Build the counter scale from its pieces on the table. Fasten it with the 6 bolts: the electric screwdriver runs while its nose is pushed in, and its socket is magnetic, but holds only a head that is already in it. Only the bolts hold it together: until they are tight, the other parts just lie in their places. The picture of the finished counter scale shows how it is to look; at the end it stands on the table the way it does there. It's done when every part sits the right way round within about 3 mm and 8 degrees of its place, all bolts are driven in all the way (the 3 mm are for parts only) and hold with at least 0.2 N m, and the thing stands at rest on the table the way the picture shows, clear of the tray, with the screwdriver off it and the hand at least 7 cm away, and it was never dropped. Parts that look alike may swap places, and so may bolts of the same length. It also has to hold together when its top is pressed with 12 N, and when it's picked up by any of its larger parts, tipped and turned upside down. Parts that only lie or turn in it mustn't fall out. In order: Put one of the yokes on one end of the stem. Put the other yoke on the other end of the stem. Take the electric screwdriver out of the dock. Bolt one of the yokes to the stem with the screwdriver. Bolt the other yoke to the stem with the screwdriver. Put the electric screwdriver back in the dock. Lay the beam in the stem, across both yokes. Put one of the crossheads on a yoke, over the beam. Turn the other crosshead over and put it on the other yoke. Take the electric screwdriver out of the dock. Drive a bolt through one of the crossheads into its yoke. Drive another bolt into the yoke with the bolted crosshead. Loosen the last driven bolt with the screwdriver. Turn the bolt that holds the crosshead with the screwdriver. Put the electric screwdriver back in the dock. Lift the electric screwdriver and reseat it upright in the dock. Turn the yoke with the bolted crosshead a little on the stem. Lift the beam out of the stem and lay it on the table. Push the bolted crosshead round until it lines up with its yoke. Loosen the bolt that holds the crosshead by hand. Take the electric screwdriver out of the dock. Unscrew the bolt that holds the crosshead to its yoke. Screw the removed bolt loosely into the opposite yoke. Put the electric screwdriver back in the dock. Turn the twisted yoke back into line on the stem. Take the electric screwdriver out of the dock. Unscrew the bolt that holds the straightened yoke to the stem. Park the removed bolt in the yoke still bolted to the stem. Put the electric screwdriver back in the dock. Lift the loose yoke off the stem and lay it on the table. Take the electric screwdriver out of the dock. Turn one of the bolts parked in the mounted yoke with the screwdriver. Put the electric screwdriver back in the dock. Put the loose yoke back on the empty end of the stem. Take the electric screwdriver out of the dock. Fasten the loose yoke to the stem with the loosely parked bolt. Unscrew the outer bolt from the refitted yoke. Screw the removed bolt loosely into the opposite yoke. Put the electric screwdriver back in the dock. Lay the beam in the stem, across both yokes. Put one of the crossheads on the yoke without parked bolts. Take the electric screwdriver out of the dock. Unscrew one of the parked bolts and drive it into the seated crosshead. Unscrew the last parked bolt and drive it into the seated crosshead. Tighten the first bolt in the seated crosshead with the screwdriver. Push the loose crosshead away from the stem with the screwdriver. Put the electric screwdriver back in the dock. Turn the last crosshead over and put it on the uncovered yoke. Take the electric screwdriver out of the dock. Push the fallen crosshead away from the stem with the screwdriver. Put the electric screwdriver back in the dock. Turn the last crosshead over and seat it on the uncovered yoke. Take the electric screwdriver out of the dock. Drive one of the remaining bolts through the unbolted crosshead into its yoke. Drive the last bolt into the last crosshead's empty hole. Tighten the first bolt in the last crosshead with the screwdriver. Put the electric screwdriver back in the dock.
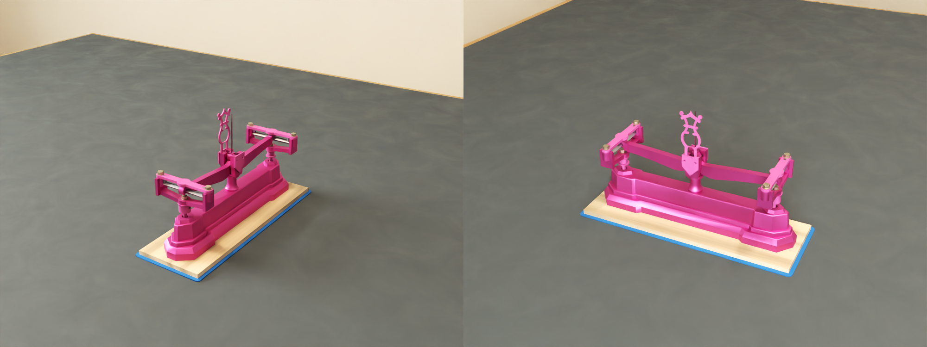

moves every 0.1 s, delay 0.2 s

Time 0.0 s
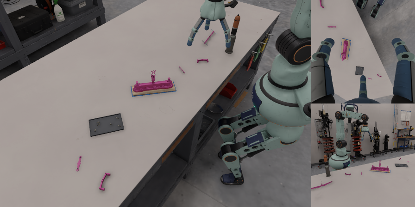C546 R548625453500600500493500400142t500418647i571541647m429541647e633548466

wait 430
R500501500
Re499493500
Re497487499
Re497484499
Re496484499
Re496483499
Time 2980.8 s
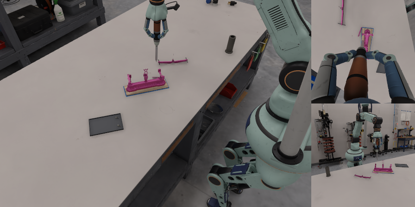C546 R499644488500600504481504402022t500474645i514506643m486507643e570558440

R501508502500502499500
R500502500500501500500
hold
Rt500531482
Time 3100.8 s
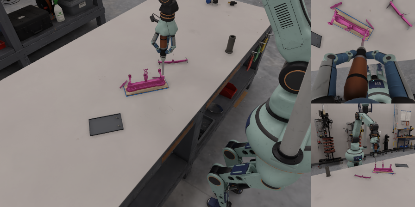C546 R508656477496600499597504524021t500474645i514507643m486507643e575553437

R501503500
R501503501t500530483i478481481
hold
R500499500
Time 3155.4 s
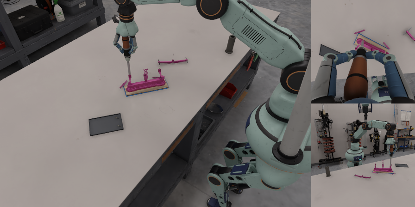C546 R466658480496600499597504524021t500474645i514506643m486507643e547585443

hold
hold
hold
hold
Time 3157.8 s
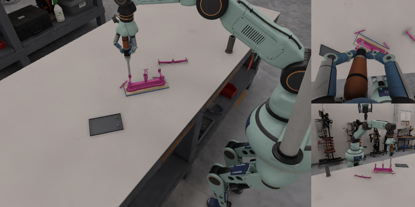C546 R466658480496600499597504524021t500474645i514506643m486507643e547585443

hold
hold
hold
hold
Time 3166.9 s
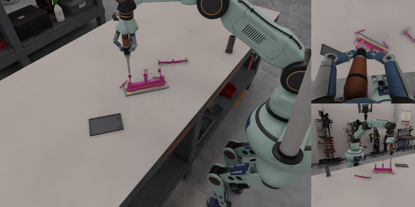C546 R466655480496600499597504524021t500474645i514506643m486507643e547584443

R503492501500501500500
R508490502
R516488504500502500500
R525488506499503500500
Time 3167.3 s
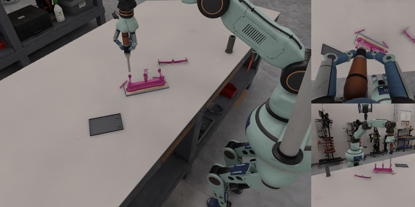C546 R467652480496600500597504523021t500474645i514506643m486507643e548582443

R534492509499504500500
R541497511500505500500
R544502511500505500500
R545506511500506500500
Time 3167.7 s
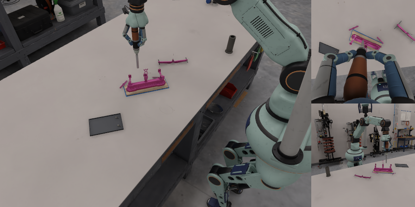C546 R481649484495600499598505517021t500474645i514506643m486507643e559569443

R541508511500506500500m522482482
R535508511500505499500
R526506508500504499500
R517505505
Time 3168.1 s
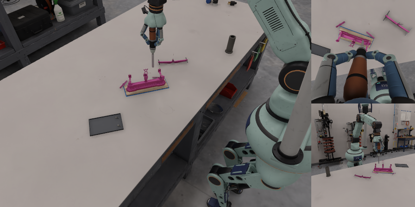C546 R499653489495600500599505509021t500474645i514506643m486507643e569560443

R509502503500501500500
hold
R500499500
hold
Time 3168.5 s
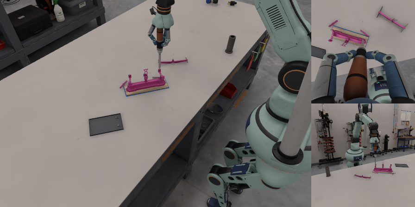C546 R504654491495600500600505506021t500474645i514506643m486507643e572558443

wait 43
Ri478480480
hold
hold
R500500500
hold
R500501501
R500502501
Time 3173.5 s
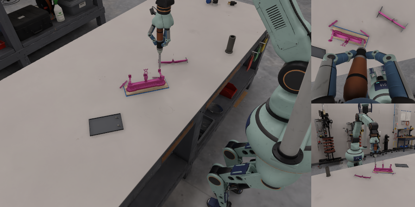C546 R504655491495600500600505506021t500474645i514506643m486507643e571559443

R500503501
R500503500
R500502500
R500499500
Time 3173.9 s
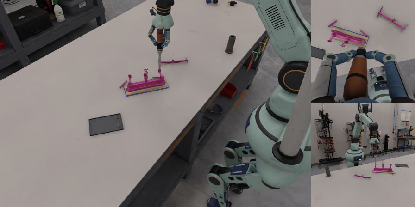C546 R504656491495600500600505506021t500474645i514506643m486507643e571559444

hold
hold
hold
hold
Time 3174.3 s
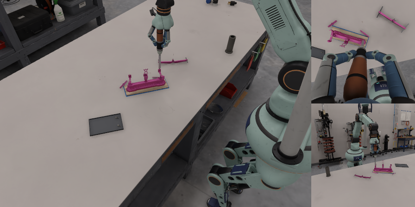C546 R504656491495600500600505506021t500474645i514506643m486507643e571559444

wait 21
R500498500
R500497500
R499497500
hold
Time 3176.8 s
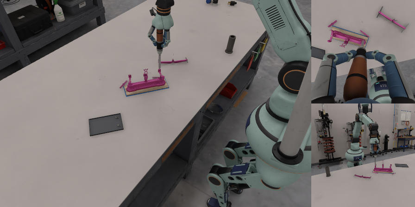C546 R503656491495600500600505506021t500474645i514506643m486507643e571559444

R500500500
R500501500
R500502500i478481480
R500502500
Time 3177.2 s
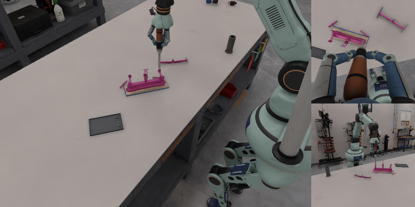C546 R503655491495600500600505506021t500474645i514506643m486507643e571559444

R500502500
R500501500
R500499500
hold
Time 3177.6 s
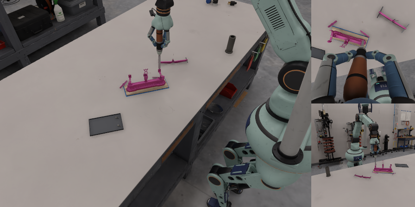C546 R503657491495600500600505506021t500474645i514506643m486507643e571559444

hold
hold
hold
hold
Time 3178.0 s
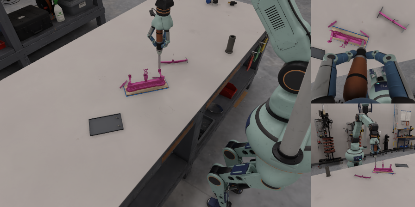C546 R503657491495600500600505506021t500474645i514506643m486507643e571560444

hold
hold
hold
hold
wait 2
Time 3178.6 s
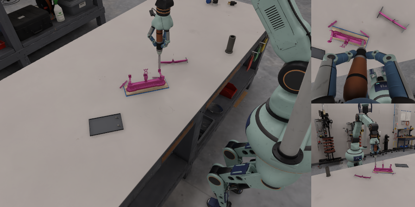C546 R503657491495600500600505506021t500474645i514506643m486507643e571560444

hold
hold
hold
hold
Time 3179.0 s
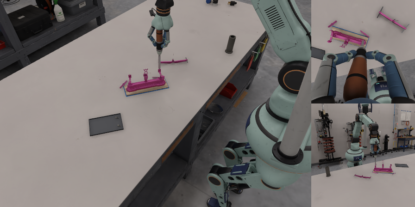C546 R503657491495600500600505506021t500474645i514506643m486507643e571560444

hold
hold
hold
hold
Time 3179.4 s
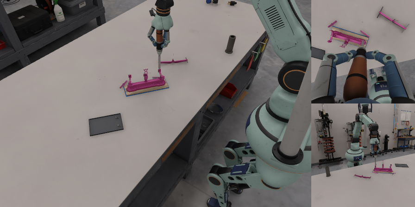C546 R503657491495600500600505506021t500474645i514506643m486507643e571560444

hold
hold
hold
hold
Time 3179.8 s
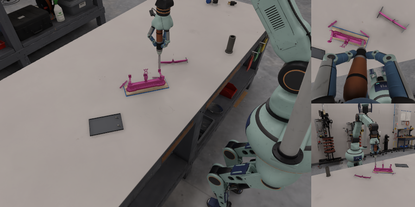C546 R503657491495600500600505506021t500474645i514506643m486507643e571560444

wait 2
R500499500500499500500
R500500500501492500500
R499500501501483500500
R499500501500470500500
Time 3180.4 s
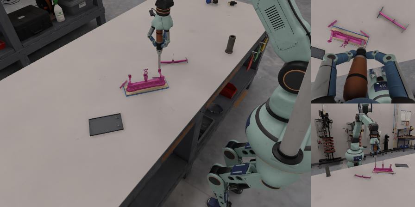C546 R503657491495600500599504512021t500474645i514506643m486507643e570560444

R499501502500461500500
R499501503500457500500
R498501503500456500500
R497501502500456500500
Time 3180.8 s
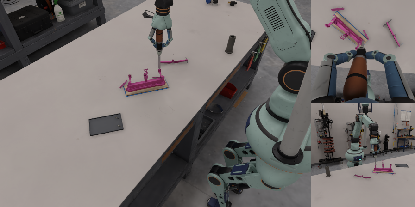C546 R503657492496600498579504561021t500474645i514506643m486506643e569561445

R497501502500456500500
R497501501500455500500
R497501500500456500500
R497501500500456500500
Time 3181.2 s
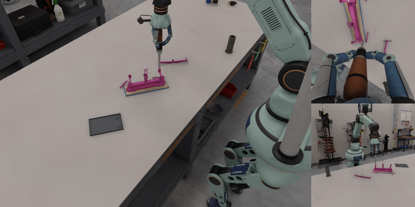C546 R501657493499600495523505597021t500474645i514506643m486506643e567563447

R497501499500456500500
R497501498500456500500
R498501498500456500500
R498501498500456500500
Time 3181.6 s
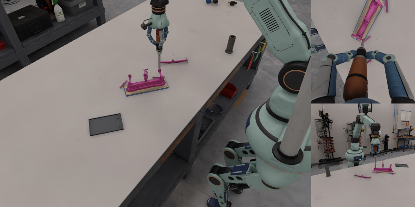C546 R500657492502600495457505590021t500474645i514506643m486506643e566565447

R498501498500455500500
R499501498500456500500
R499501498500456500500
R500501497500456500500
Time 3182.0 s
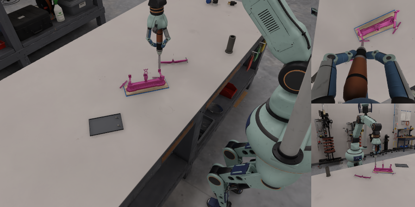C546 R500657492504600498410505543021t500474645i514506643m486506643e565565446

R500501497500456500500
R501501497500456500500
R501501498500456500500
R501501498500456500500
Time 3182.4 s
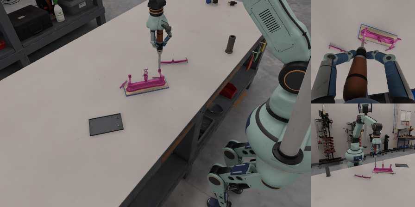C546 R500657490505600500403505478021t500474645i514506643m486506643e565564445

R501500498500456500500
R502500498500456500500
R502501498501458500500
R502501499501466500500
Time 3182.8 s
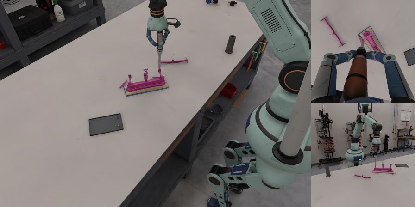C546 R500657490503600503438504421021t500474645i514506643m486506643e566562443

R501500499500477500500i478480481
R500500500500488500500
hold
hold
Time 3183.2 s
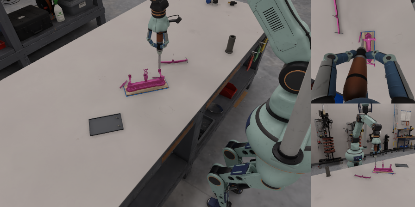C546 R501656489502600504472505404021t500474645i514506643m486506643e567561442

hold
hold
hold
hold
hold
hold
hold
hold
Rm522482481
hold
hold
hold
hold
hold
hold
hold
Rm522482482
hold
hold
hold
Ri478481481
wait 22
R501501500
R501502500
R500503500
R500499500
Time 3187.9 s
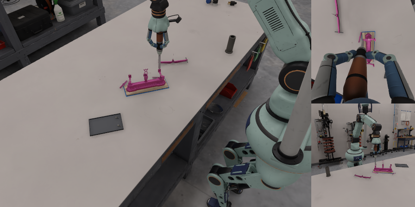C546 R501657489502600505472505404021t500474645i514506643m486506643e568561442

hold
hold
hold
hold
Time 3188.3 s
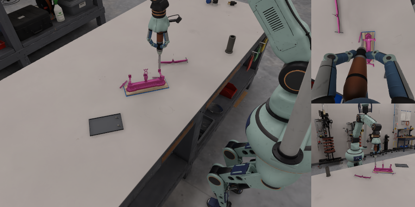C546 R501656489502600504472505404021t500474645i514506643m486506643e568561442

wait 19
R500499500
hold
hold
R500501500
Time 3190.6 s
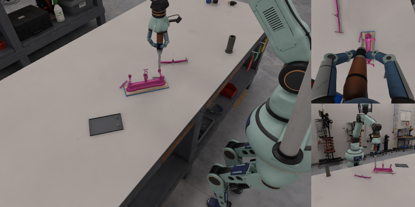C546 R501656489502600504472505404021t500474645i514506643m486506643e568561442

R500502500
R500499500
hold
hold
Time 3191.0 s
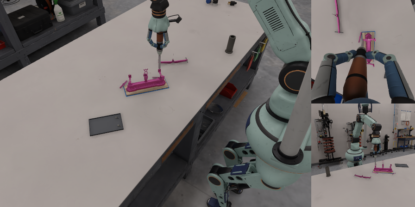C546 R501657489502600505472505404021t500474645i514506643m486506643e568561442

hold
hold
hold
hold
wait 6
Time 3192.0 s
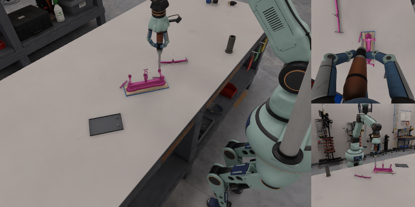C546 R501656489502600504472505404021t500474645i514506643m486506643e568561442

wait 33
R500498500
R500497500
R500494500
R500491500
R500489500
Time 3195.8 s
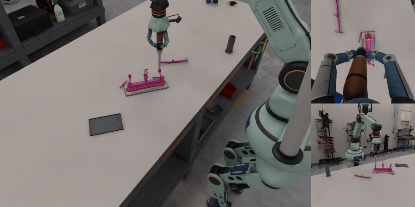C546 R501656489502600504472505404021t500474645i514506643m486506643e568561442

R500487500
R500485500
R501484500
R501487500
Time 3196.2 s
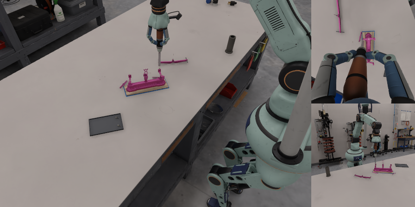C546 R501652489502600504472505404021t500474645i514506643m486506643e569560442

R500492500i479481481
R500496500
hold
hold
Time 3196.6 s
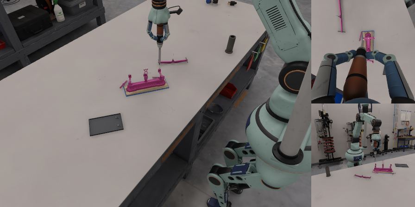C546 R501647489502600504472505404021t500474645i514506643m486506643e570558441

hold
hold
hold
hold
hold
hold
hold
Rm521482482
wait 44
R504497503500501500500
R510494508499502500500
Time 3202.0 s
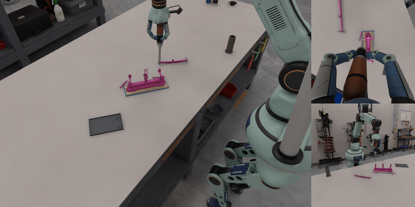C546 R501647489502600504472505404021t500474645i514506643m486506643e570558441

R520492514499505500500
R529491519499507499500
R537491524499508499500
R541491528500510499500
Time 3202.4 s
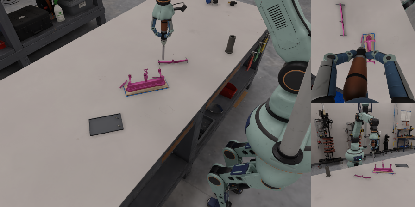C546 R507644494502600503466504406021t500474645i514506643m486506643e573557442

R543492529500511499500
R544494529500511498500
R544494530500511498500
R543495530500511499500
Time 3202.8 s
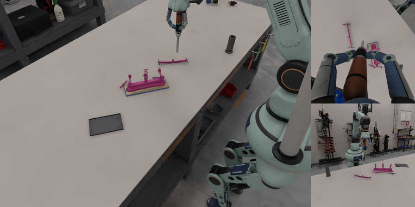C546 R528641508504600502451503413021t500474645i514506643m486506643e582553445

R543496530500511499500
R544497530501511498500
R543498530501511498500
R543498530501511499500
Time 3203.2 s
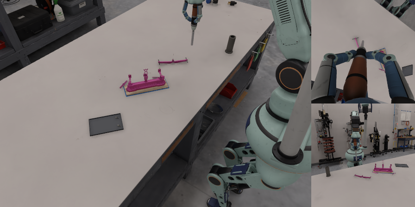C546 R547639521505600501437504423021t500474645i514506643m486506643e588553450

R543499529501511499500
R544500528501510499500
R545500528501510499500i479481482
R544499529502510500500
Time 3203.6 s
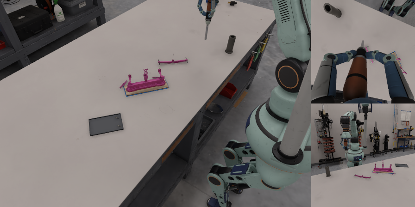C546 R566639535506600500425505434021t500474645i514506643m486506643e594554456

R544500529502510500500
R545501529501510499500
R545503528501510500500
R544504527502509500500
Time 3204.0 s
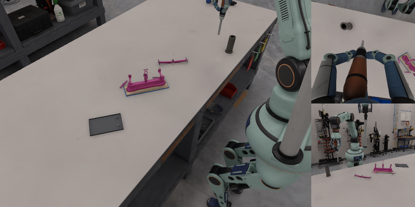C546 R586640548506600501416506447021t500474645i514506643m486506643e600558464

R539505524502508500500t500530483
R532507519501507500500
R524506514500505501500t500529484
R515504509
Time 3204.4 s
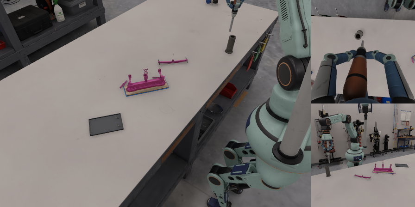C546 R603642558506600501409506458021t500474645i514506643m486507643e607564472

R507501504
hold
Rt500530483
hold
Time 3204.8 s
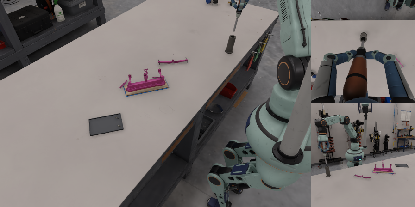C546 R607644561505600501409505460021t500474645i514506643m486506643e609566474

Rt500529484
hold
hold
Rt500530483
hold
Rt500529484
hold
hold
Rt500530483
hold
Rt500529484
hold
hold
Rt500530483
hold
Rt500529484
Rm521481482
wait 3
R500501500
R500504499
R500505499
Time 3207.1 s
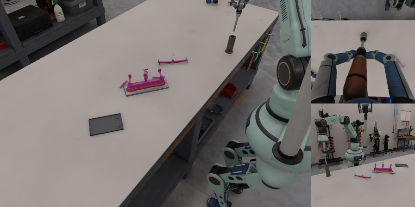C546 R607644561505600501409505460021t500474645i514506643m486506643e609566474

R500504499
R501505499
R501505499
R500505500
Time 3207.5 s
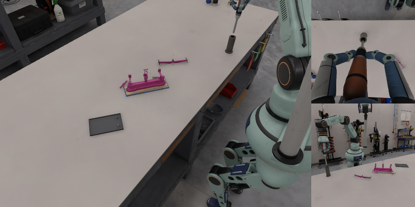C546 R607646561505600501409505460021t500474645i514506643m486506643e608566475

R500505500
R501505499
R501504499
R500504500
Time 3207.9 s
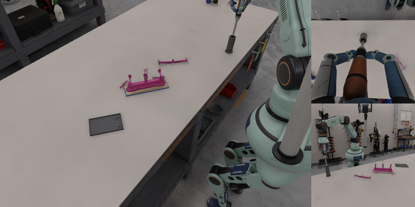C546 R608649560505600501409505460021t500474645i514506643m486506643e608566475

R500505501
R500505500
R500504499
R500503499
